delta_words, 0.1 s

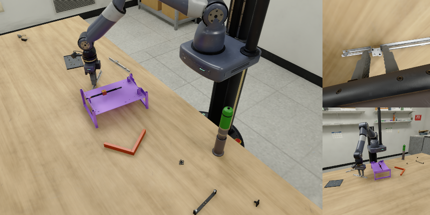R -341 812 1100, 0 100 0, -4 0 100, 27. Base. Camera 842, 1 67 74, 100 -1 0

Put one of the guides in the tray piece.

R down 4
